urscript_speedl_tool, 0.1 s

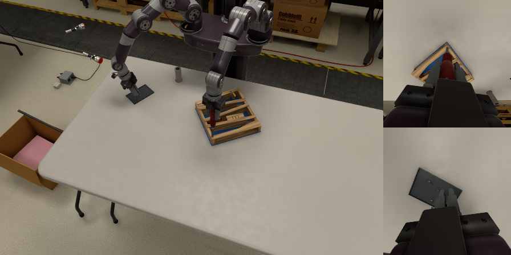R -382 1313 1312, 29 96 -5, -20 0 -98, 10. L 57 1139 974, -1 100 -2, -85 0 52, 34. Base. Camera 1372, -3 78 62, 100 4 0

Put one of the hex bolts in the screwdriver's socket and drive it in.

speedl(in_tool([0.000, 0.000, 0.000, 0.00, 0.00, 0.00]), a=5) # right
rq_move(228) # right
speedl(in_tool([-0.008, -0.003, 0.003, 0.00, 0.00, 0.00]), a=5) # left
rq_move(188) # left
set_base([0.000, 0.000, 0.00])
